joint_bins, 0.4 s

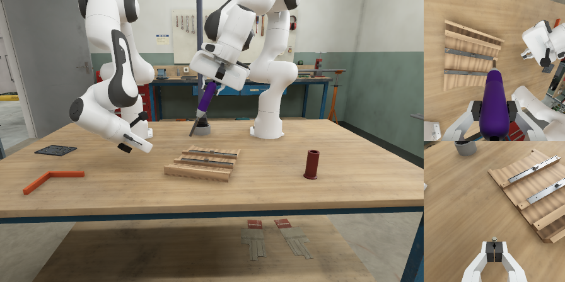R joints 4 22 1 130 36 72 28, 440 -225 857, -59 51 -63, 71 70 -10, 2. L joints 37 -11 -1 140 30 41 15, 448 37 1067, 0 -41 -91, 0 -91 41, 34. Camera 1343 5 1186, -94 4 -33, 4 100 0

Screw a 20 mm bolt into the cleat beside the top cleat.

139 160 144 90 145 156 168 0 129 129 129 128 128 127 129 0
